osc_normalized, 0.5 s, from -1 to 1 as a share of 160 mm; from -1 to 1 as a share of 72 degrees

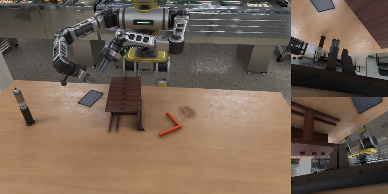R 418 -251 199, -47 49 -73, -68 -73 -5, 2. L 388 -202 250, 47 -50 -73, 74 67 2, 12. Base. Camera 1437 143 888, -79 -8 -61, -9 100 -1

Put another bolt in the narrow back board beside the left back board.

[-0.025, 0.053, 0.105, -0.011, 0.045, -0.038, 1.00, 0.036, -0.096, -0.058, -0.019, -0.004, 0.016, 0.78, 0.000, 0.000, 0.000]
